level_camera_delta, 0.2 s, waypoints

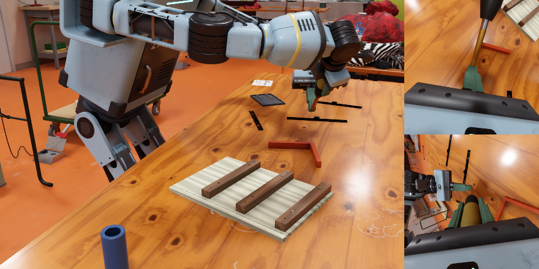R 333 284 1069, 6 71 71, 28 67 -69, 32. L 339 381 1178, -5 76 -65, -100 0 7, 0. Base. Camera 471, -1 37 93, 100 2 0

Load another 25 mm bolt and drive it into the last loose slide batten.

R500499501501518518468 L500501500501501500500 B500500500
